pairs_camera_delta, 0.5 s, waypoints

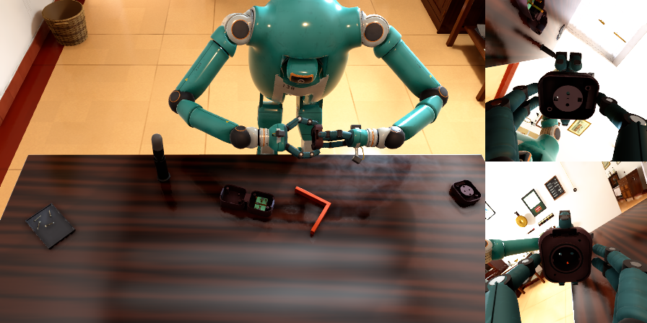R 228 -76 1306, 100 0 2, 0 99 -16, 77, tips 0 -47 146, 12 48 147, -12 48 147. L 247 -75 1307, -100 1 0, 0 -16 -99, 81, tips 0 52 145, 12 -46 147, -12 -46 147. Base. Camera 1935, 1 -64 -77

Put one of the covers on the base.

R: rotation rx=+0.0 ry=+0.0 rz=+0.1 grip=-8 thumb thumb_x=+0 thumb_y=+3 thumb_z=+0 index index_x=+0 index_y=-7 index_z=-1 middle middle_x=+0 middle_y=-7 middle_z=-1 | L: position x=+0 y=+1 z=+0 grip=-15 thumb thumb_x=+0 thumb_y=-7 thumb_z=+0 index index_x=+0 index_y=+5 index_z=+0 middle middle_x=+0 middle_y=+7 middle_z=+0 | base forward=+0 left=+0 turn_left=+0.0
